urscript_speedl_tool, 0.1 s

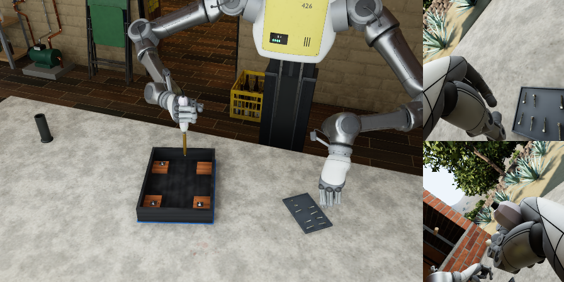R -16 581 956, 97 -3 -24, -24 -4 -97, 0, tips 23 65 114, 22 44 70, 6 44 69, -11 40 64. L 345 774 745, 14 99 -8, 46 1 89, 1, tips 18 -38 122, 19 -64 124, 7 -47 80, -11 -43 71. Base. Camera 863, 0 59 81, 100 0 0

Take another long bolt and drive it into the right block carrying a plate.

speedl(in_tool([-0.030, -0.007, -0.232, -0.47, 0.06, -0.02]), a=5) # right
rq_move(255) # right
set_thumb([0.000, 0.000, 0.000]) # right
set_index([0.000, 0.000, 0.000]) # right
set_middle([0.000, 0.000, 0.000]) # right
set_ring([0.000, 0.000, 0.000]) # right
speedl(in_tool([-0.028, -0.011, 0.137, -0.07, 0.69, -0.73]), a=5) # left
rq_move(252) # left
set_thumb([0.000, 0.000, 0.000]) # left
set_index([0.000, 0.000, 0.000]) # left
set_middle([0.000, 0.000, 0.000]) # left
set_ring([0.000, 0.000, 0.000]) # left
set_base([0.000, 0.000, 0.00])
